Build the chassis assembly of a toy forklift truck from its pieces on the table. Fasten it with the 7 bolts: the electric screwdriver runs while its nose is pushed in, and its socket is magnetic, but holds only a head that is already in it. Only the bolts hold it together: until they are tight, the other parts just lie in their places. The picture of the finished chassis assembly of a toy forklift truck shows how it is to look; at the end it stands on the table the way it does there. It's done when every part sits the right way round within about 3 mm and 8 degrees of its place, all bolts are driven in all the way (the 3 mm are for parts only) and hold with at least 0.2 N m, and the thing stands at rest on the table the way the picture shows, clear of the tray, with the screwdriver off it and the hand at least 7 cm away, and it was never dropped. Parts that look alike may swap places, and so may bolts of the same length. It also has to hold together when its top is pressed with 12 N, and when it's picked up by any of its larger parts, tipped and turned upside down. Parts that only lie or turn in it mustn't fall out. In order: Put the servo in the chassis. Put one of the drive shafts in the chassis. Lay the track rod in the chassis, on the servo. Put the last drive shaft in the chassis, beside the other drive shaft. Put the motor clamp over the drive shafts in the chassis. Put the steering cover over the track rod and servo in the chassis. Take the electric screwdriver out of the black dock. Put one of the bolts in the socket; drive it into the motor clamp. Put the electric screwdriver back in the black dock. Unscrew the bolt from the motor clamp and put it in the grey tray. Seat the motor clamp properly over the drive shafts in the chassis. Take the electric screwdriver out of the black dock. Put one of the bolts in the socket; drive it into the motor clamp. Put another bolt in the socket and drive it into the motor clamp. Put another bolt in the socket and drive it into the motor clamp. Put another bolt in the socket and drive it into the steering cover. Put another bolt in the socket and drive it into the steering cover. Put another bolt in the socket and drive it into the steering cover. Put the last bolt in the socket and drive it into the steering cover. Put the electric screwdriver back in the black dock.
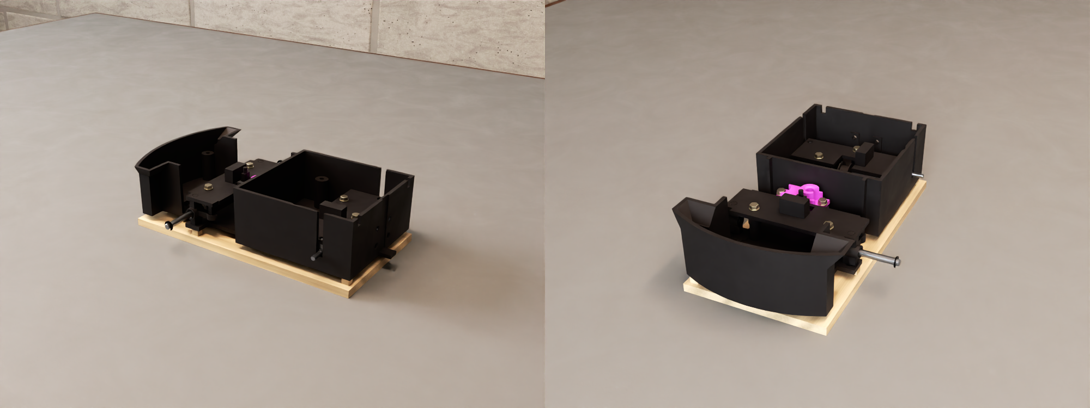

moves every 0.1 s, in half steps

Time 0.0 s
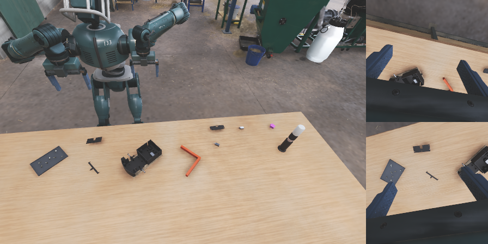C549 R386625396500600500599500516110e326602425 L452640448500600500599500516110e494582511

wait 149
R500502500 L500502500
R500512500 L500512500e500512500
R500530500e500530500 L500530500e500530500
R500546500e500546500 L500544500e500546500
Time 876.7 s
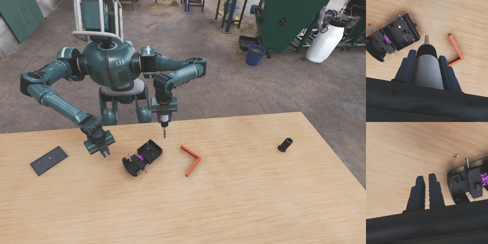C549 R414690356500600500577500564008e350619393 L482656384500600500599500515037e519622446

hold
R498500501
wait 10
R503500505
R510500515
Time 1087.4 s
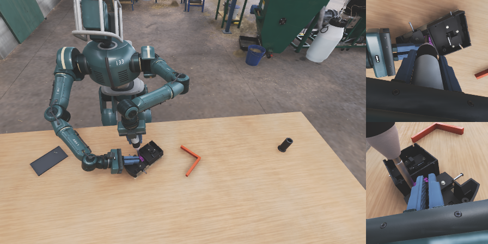C549 R450702357588536530532499405007e351666393 L449675365500600500599500516037e498630421

hold
L500508500
hold
L500508500
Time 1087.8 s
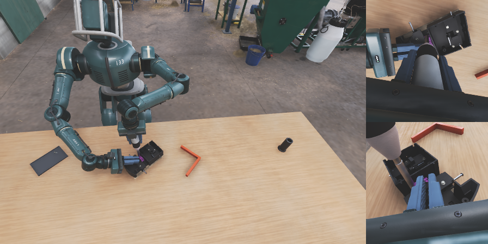C549 R450702357588536530532499405007e351666393 L449675365500600500599500516037e498630421

hold
L500508500
hold
L500508500
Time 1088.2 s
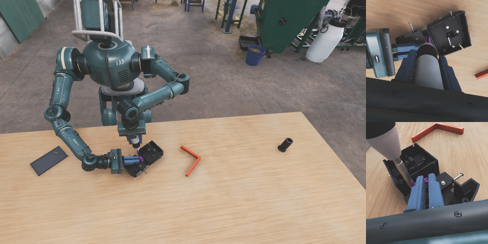C549 R450702357588536530532499405007e351666393 L449675365500600500599500516037e498630421

hold
L500508500
hold
L500508500
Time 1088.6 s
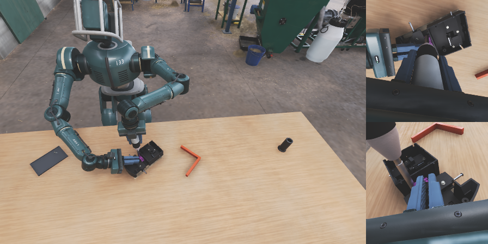C549 R450702357588536530532499405007e351666393 L449676365500600500599500516037e498630421

hold
hold
L500508500e500536496
hold
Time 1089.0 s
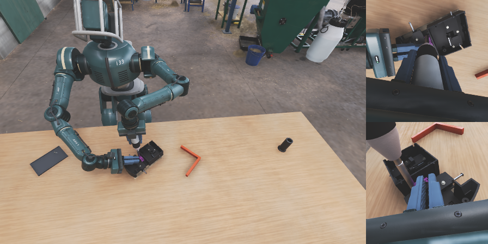C549 R450702357588536530532499405007e350666393 L449676365500600500599500516037e498633421

hold
hold
hold
hold
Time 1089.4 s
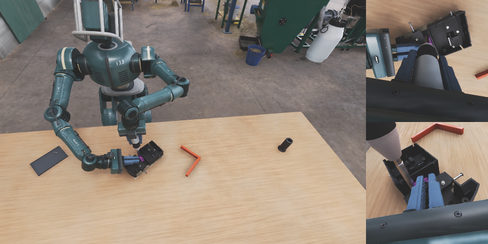C549 R450702357588536529532499405007e350666393 L449676365500600500599500516037e498634421

L500508500
hold
L500508500
hold
